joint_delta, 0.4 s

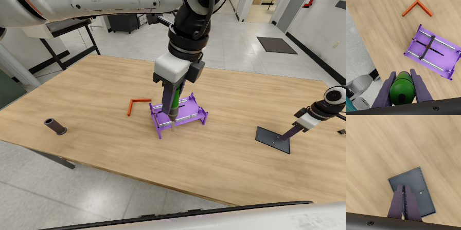R joints 70 83 -87 81 90 -73 154, 392 -573 36, 0 0 -100, -42 91 0, 6. L joints 114 2 -91 88 -74 100 -42, 406 -21 286, 12 17 -98, 80 -60 -1, 36. Torso joints 339. Base. Head -5 50. Camera 147 -7 544, 64 -6 -76, -9 -100 0

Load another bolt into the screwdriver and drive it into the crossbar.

R491495496496500513514502 L501500501500501501500464 B500500500
